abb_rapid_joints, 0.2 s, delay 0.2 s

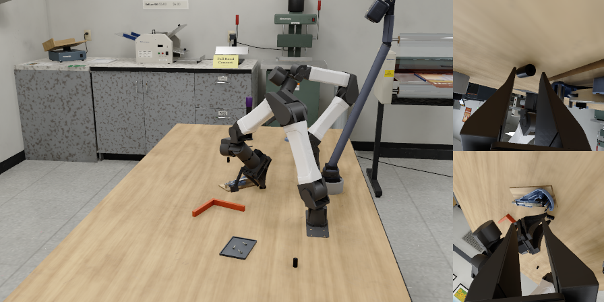R joints 21 -40 118 67 73 -95, 266 -213 213, 41 47 -78, -72 -37 -59, 30. L joints 38 23 105 59 46 -98, 266 28 17, -50 -49 -72, 72 -69 -3, 28. Camera 153 1757 693, 13 -95 -30, -99 -14 0
T_ROB_R: MoveAbsJ [20.8,-40.3,118.5,66.9,72.8,-95.3], vmax, fine, tool0;
T_ROB_R: g_MoveTo 29.6;
T_ROB_L: MoveAbsJ [38.3,22.9,105.3,58.9,46.4,-97.6], vmax, fine, tool0;
T_ROB_L: g_MoveTo 27.8;

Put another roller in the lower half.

T_ROB_L: MoveAbsJ [38.2,23.1,105.9,57.9,46.4,-97.2], vmax, fine, tool0;
